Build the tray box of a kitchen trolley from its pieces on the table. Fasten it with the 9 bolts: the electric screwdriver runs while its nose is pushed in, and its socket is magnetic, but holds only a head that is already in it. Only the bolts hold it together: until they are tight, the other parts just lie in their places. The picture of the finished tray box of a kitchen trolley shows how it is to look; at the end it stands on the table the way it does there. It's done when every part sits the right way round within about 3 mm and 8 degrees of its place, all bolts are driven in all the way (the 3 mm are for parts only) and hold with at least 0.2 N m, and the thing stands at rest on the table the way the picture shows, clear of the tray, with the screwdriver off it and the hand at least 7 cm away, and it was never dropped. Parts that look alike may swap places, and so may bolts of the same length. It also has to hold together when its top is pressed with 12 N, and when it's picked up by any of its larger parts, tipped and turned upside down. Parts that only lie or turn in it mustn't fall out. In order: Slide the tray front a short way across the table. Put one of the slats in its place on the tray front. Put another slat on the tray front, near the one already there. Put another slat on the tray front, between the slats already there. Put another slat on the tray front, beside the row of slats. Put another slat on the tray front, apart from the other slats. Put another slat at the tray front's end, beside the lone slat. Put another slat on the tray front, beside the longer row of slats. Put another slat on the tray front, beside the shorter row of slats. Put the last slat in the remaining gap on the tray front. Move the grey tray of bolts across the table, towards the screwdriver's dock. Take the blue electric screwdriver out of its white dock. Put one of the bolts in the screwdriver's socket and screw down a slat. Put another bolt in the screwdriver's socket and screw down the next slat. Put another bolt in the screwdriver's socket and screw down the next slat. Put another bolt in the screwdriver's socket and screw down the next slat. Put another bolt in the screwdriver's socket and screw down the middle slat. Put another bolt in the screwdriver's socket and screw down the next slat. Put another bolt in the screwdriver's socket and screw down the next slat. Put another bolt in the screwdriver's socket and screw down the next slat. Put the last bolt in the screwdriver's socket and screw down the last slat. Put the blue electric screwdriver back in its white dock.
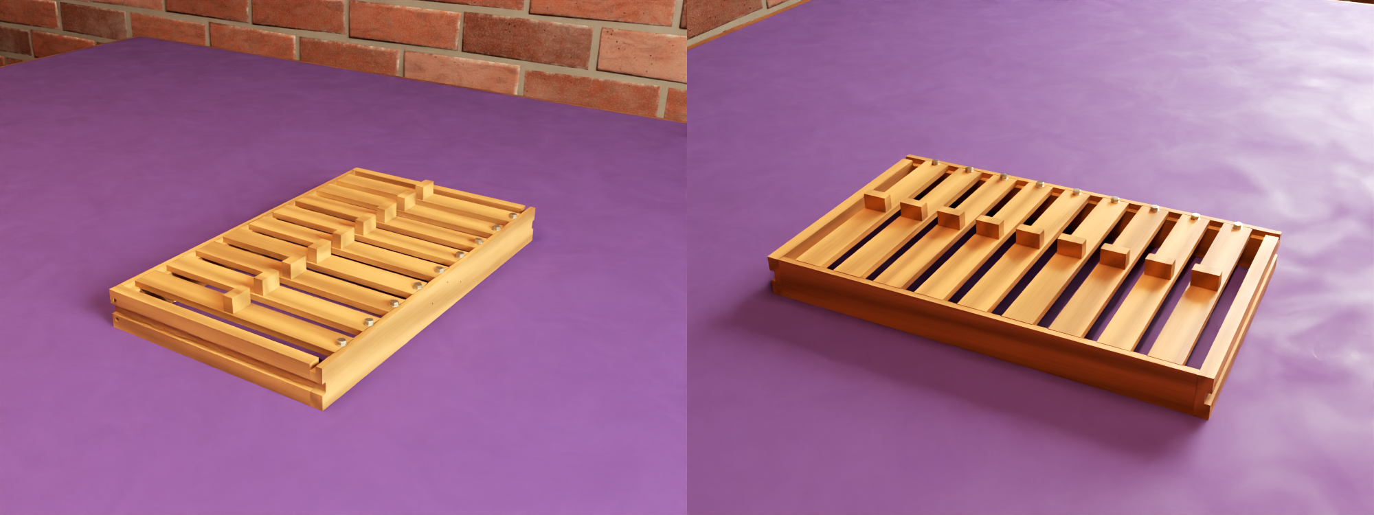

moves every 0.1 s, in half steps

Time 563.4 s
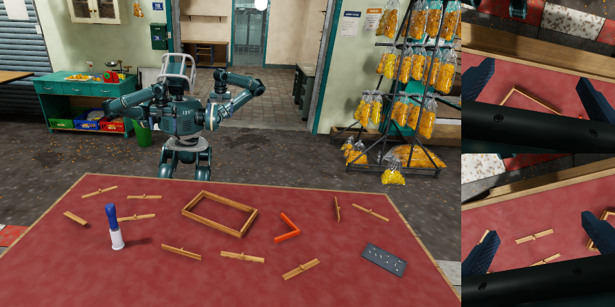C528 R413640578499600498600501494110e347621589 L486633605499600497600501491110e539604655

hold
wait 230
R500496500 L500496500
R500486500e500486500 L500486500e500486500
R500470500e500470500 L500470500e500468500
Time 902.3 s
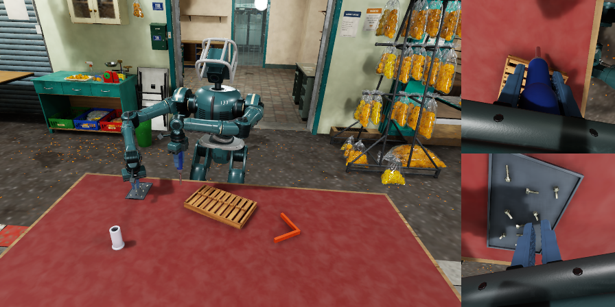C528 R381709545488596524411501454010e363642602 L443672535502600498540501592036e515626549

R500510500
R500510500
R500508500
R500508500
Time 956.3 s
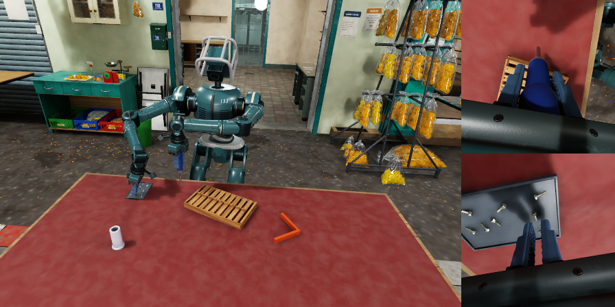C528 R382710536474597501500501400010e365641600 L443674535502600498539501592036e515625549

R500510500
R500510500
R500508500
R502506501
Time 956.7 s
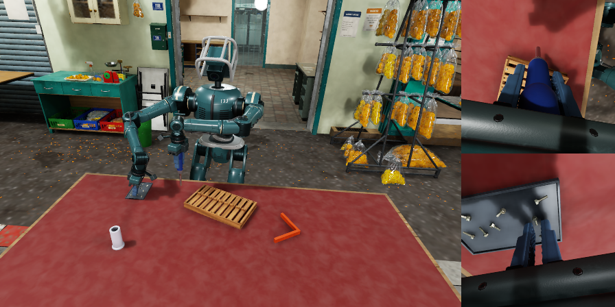C528 R382712536473596502500502400010e366642600 L443674535502600498539501592036e515625549

R502506501
hold
R499502502
R499502502
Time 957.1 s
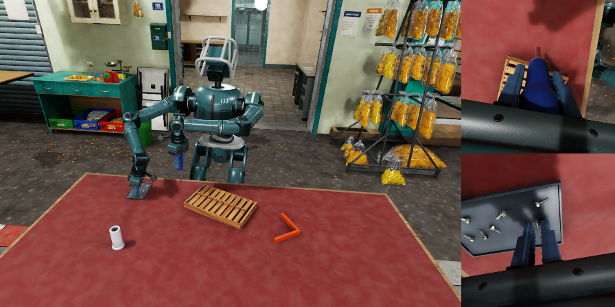C528 R382713536473596501500501400010e366642600 L443674535502600498539501592036e515625549

R500504500
R500504500
R500500500
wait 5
R500500500500500500490
hold
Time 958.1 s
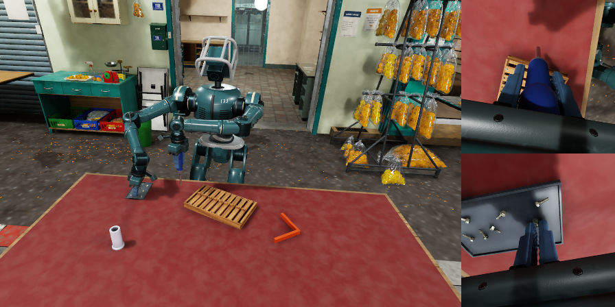C528 R382713536473596501500501400002e366642600 L443674535502600498539501592036e515625549

hold
hold
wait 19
R500496500
R500488500
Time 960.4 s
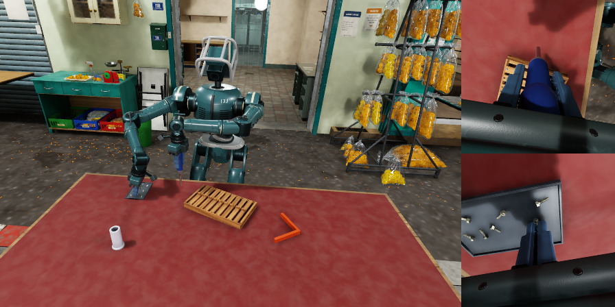C528 R382713536473596502500502400002e366642600 L443674535502600498539501592036e515625549

R503474499499500497500
R510458500497502493500
R524448500493504486500
R542446502488508472500
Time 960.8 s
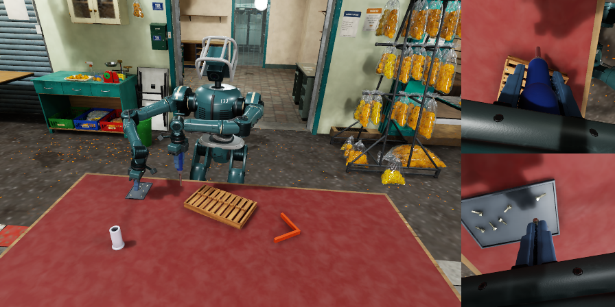C528 R386703536481598498498498400002e364639602 L443674534502600498539501592036e515625549

R560456504482512459500
R578474507478516447500
R589488508478518439500
R593492505479518435500
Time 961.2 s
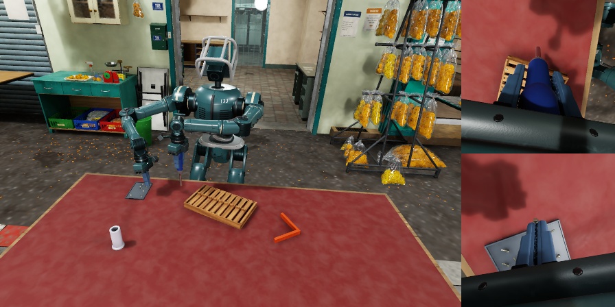C528 R401699538519597483483486403002e358640611 L443674535502600498539501592036e515625549

R595494506480516433500
R594496508484516431500
R593498510487514431500
R591500509488512432500
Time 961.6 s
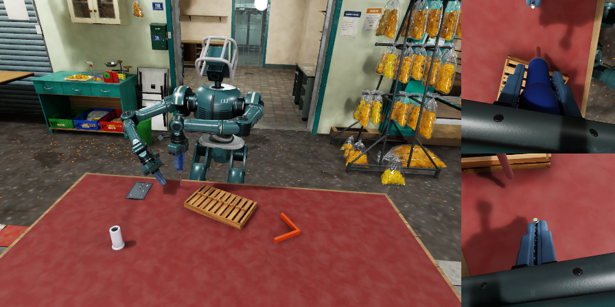C528 R419699540560574469465489407002e356648621 L443674535502600498539501592036e515625549

R581508505490510437500
R571520502491508446500
R556530499494506459500
R544532496498504474500
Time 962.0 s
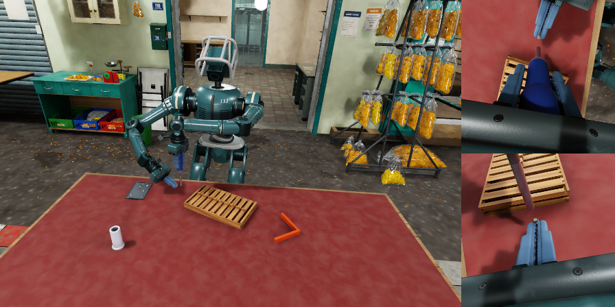C528 R433705541580546462458498409002e360662625 L443674535502600498539501592036e515625549

R533524494499500487500
R524514492
R513506495
hold
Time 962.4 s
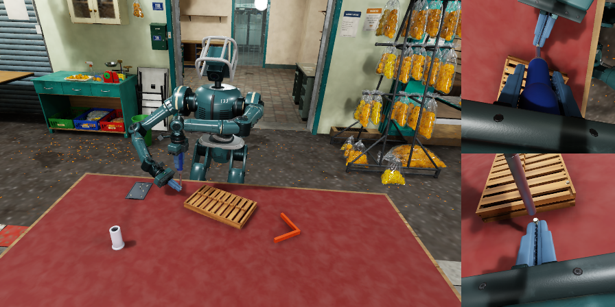C528 R437708539582543462458499409002e364667623 L443674534502600498539501592036e515625549

hold
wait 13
L497502501
L496506499
L497508501
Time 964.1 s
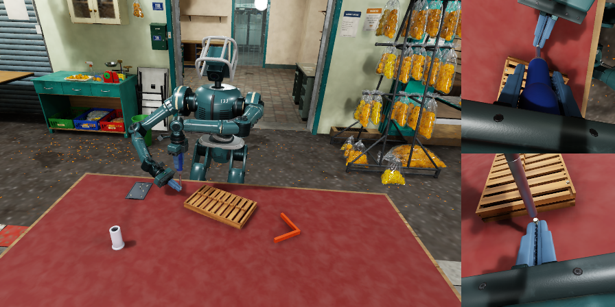C528 R437708540582543462458499409002e364667623 L443674534502600498539501592036e515625549

L497506501
L499504502
R500498500 L500502500
L502502501
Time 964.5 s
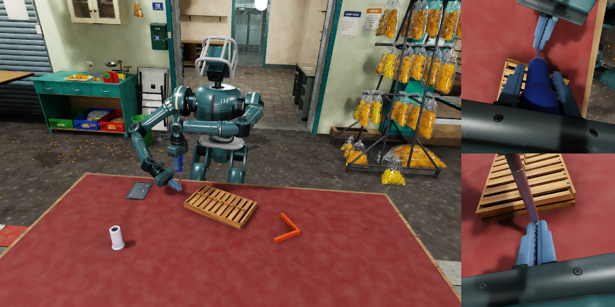C528 R437708540582543462458499409002e364667623 L443676535502600498539501592036e514626549

hold
L500502500
hold
L500502500
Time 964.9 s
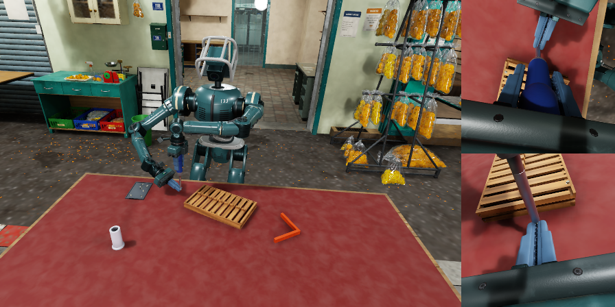C528 R437708540582544462458499409002e364667623 L443676534502600498539501592036e515626549

L500498500
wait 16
L501500496
L503502499
L504500508
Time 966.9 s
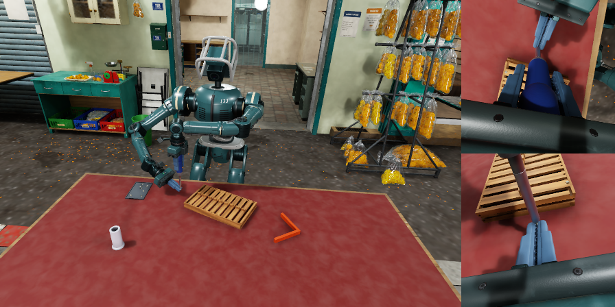C528 R437708539582544462458499409002e364667623 L443676534502600499539500592036e515626549

L501500506
L494500498
L498500496
L506500499
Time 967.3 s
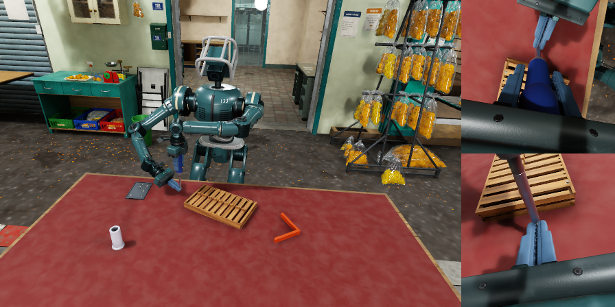C528 R437708539582544462458499409002e364667623 L442677534503600498539500592036e514626549

L505498503
L497500505
L494500501
L501500496
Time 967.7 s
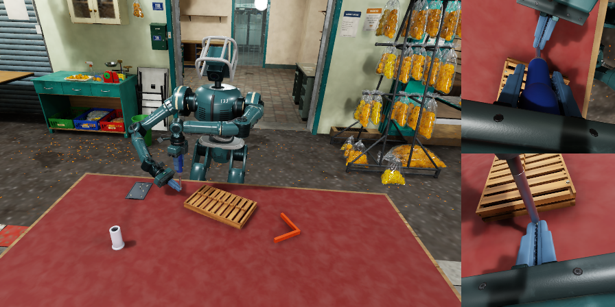C528 R437708540582544462458499409002e364667623 L442676535503600498539501592036e514626549

L505500496
L502500501
hold
hold
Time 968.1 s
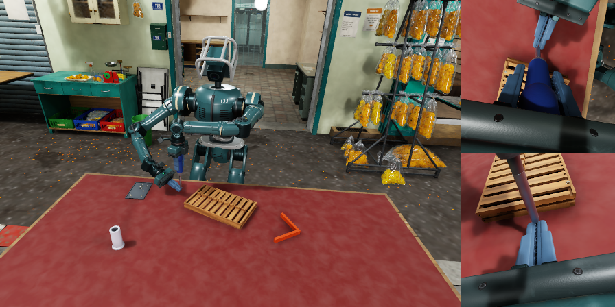C528 R437708540582544462458499409002e364667623 L443676534502600498539501592036e515626549

hold
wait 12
L504500498
L505500496
L502500501
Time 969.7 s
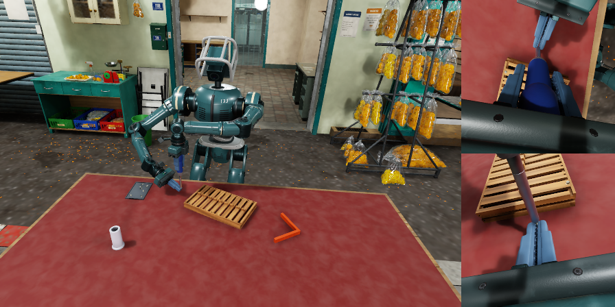C528 R437708539582544462458499409002e364667623 L443676534501600499539501592036e515626549

L495500507
L495498504
L499498494
L502498497
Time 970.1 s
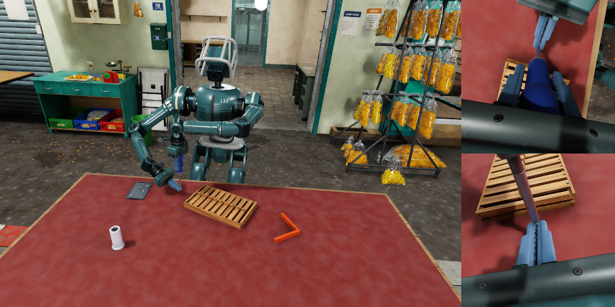C528 R437708539581544462458499409002e364667623 L443676534502600499539500592036e514626549

L504500505
L499500504
L495500497
L499500497
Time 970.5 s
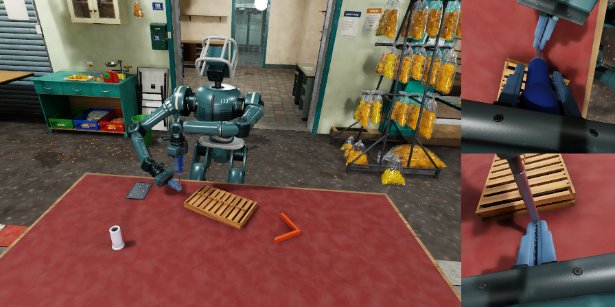C528 R437708539581544462458499409002e364667623 L443676534503600499539500592036e514626549

L507500500
L506500502
L500500500
L497500501
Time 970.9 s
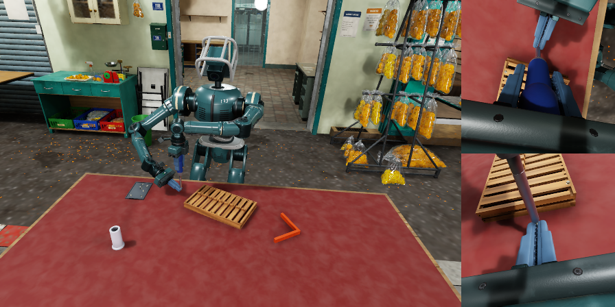C528 R437708539582544462458499409002e364667623 L443677534502600498539501592036e515626549

hold
hold
hold
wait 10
L500500500500488500500
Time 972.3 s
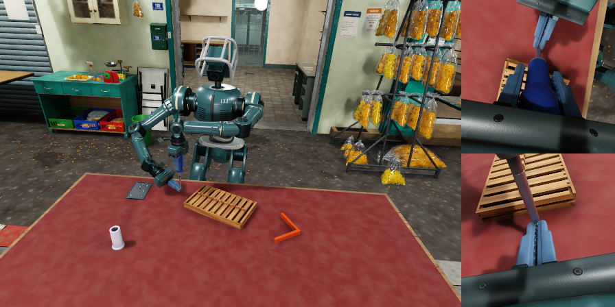C528 R437708540582544462458499409002e364667623 L443676534502600498538501592036e515626549

L499500502500472500500
L499500502500462500500
L499500502500460500500
L499500502500460500500
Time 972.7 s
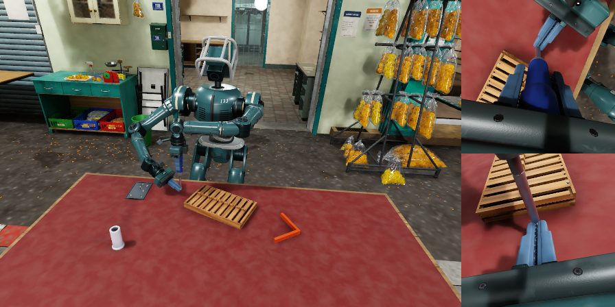C528 R437707539582544462458499409002e364667623 L443677535503600498512501599036e515626549

L499500502500462500500
L499498502502462501500
L500498500502460501500
L500498500503460499500
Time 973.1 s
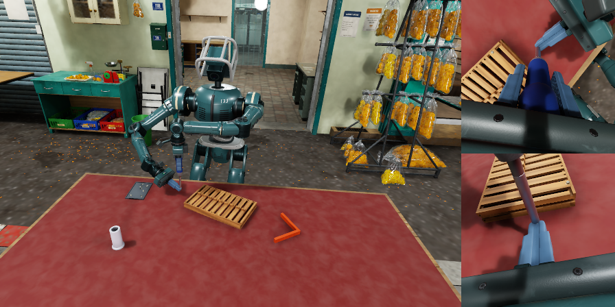C528 R437708540582544462458499409000e364667623 L443677536503600500482501598036e515626549

L500500500500462500500
L500500500500462500500
L500500500500460500500
L500500500500460500500
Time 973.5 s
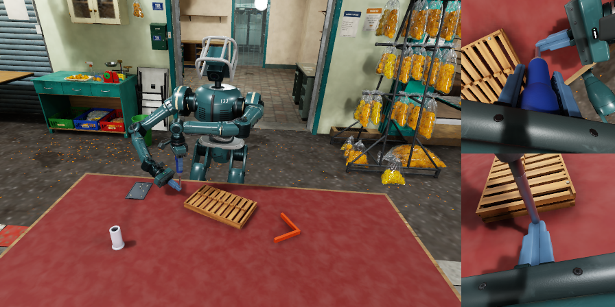C528 R437708539582544462458499409000e364667623 L443677537503600500454501589036e515626549

L502498501500460500500
L500498500500462500500
L500498500500462500500
L500498500500472500500
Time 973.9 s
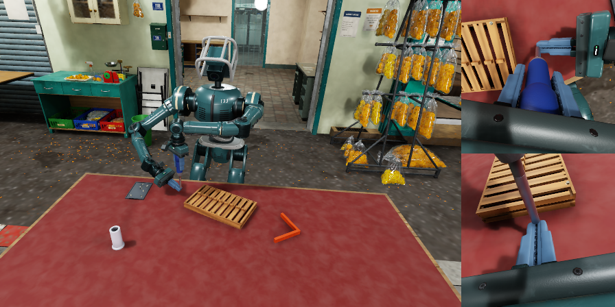C528 R437708539582543462458499409002e364667623 L443677537502600501431501573036e515626549

L500496500
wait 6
L500496500
L500494500
hold
hold
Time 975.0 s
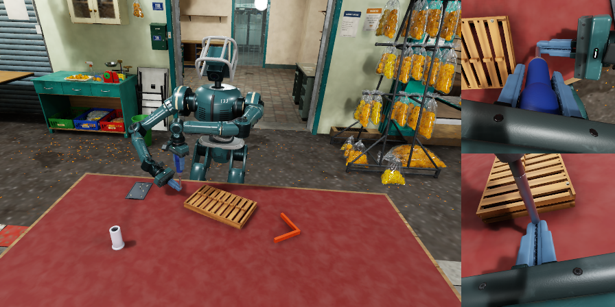C528 R437707539582543462458499409002e364667623 L443676537502600501430501571036e515626549

hold
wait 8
R500504500502500501514
R500504500502500501508 L499498502
L501502503
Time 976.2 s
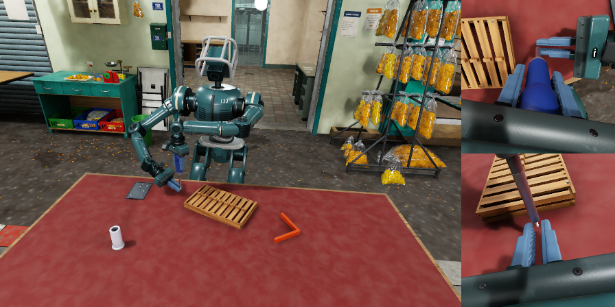C528 R437708539582544462458499409010e364667623 L443676537502600501430501571036e515626549

L502504501
hold
L500496500
L500490500
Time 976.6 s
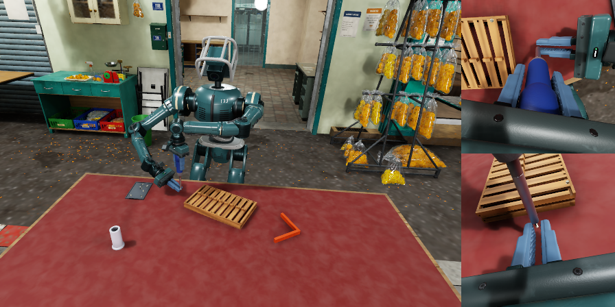C528 R437708539582544462458499409010e364667623 L443677537502600501430501571036e515626549

L500482500
L500476500
L506478492
R500498500500500500491 L514486483
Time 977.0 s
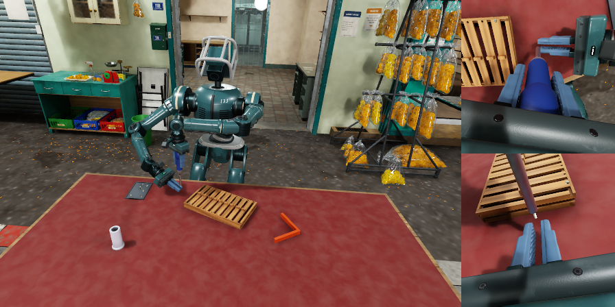C528 R437708539582544462458499409010e364667623 L444673536502600501430501571036e515624549

R504494501 L530490463
R510488500501502503500 L544490446
R523482494501504506500 L556494432
R540478488504508508500 L563500425
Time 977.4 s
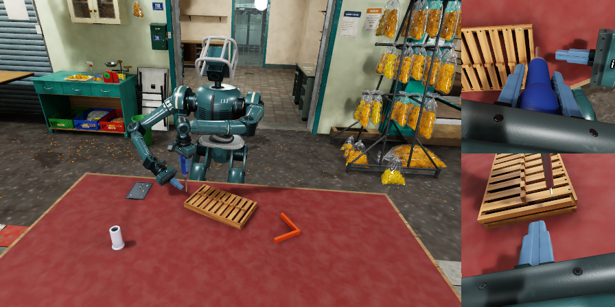C528 R441705539580546461456499410000e363665621 L454671524502600501430501571036e521624547

R555480487508510510500 L558506428
R563484485508512513500 L548512436
R568490486508514513500e520472439 L537518450
R568494486508514513500 L525524464
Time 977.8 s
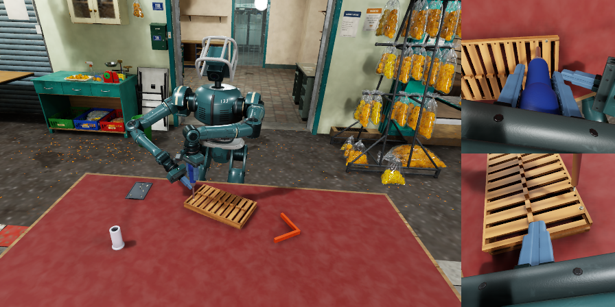C528 R455702536571556457448500414000e365657609 L463675511502600501430501571036e527625546

R558500486507514512500 L515522479
R541506489506510509500 L506516492
R524510492504506505500 L501508498
R511510498
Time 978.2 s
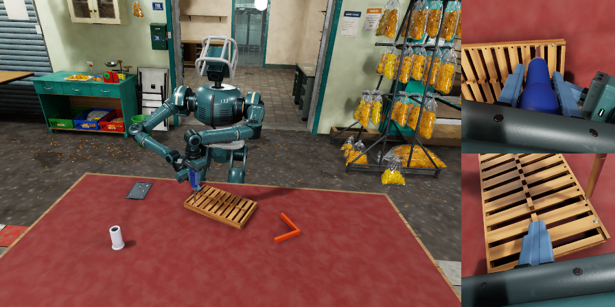C528 R463702534565561455443499418000e372660602 L465678509502600501430501571036e527627546

R503508499
hold
hold
hold
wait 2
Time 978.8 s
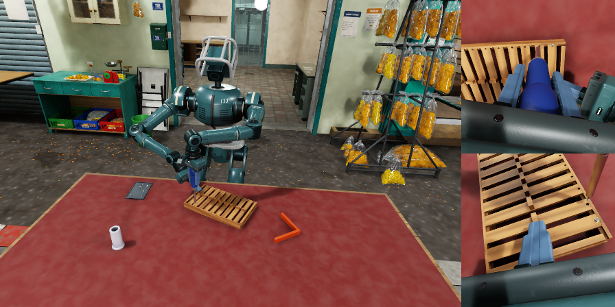C528 R463703534565561455443499418000e372661602 L465678510502600501430501571036e527627546

hold
hold
hold
hold
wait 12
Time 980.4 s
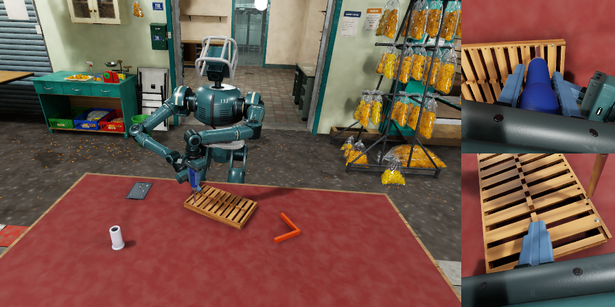C528 R463703534565561455443499418000e372661602 L465678510502600501430501571036e527627546

hold
hold
hold
hold
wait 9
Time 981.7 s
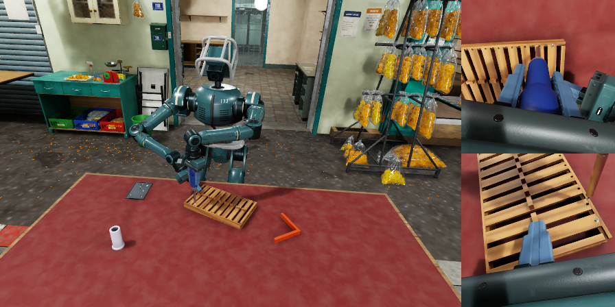C528 R463703534565561455443499418000e372661602 L465678510502600501430501571036e527627546

hold
hold
L499500502
L497502501
L496504502
